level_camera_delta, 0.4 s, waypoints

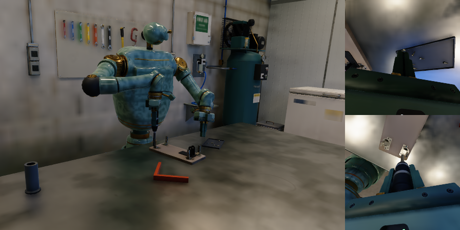R -76 305 1229, 0 100 0, -5 0 -100, 33. L 181 392 1345, -5 97 -25, 84 18 52, 2. Base. Camera 447, 1 21 98, 100 -4 0

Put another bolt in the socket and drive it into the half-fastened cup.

R501504501500500500467 L474495484478575479498 B500500500
